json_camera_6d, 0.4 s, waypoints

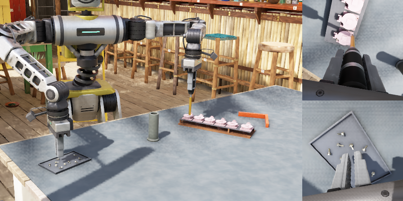R -304 173 1312, -3 96 28, -46 -26 85, 8. L 169 -61 1654, -2 96 29, -39 25 -89, 30. Base. Camera 589, 2 -96 -29
{"right": {"position": [-0.304, 0.173, 1.312], "rotation": [-0.886, 0.109, -0.451, -0.463, -0.262, 0.847], "gripper": 0.008}, "left": {"position": [0.169, -0.061, 1.654], "rotation": [0.922, 0.131, -0.366, -0.388, 0.255, -0.886], "gripper": 0.030}, "base": [0.000, 0.000, 0.000]}

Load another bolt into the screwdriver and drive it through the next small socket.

{"right": {"position": [-0.306, 0.189, 1.318], "rotation": [-0.886, 0.109, -0.451, -0.463, -0.262, 0.847], "gripper": 0.009}, "left": {"position": [0.170, -0.053, 1.657], "rotation": [0.922, 0.130, -0.366, -0.387, 0.254, -0.886], "gripper": 0.000}, "base": [0.000, 0.000, 0.000]}
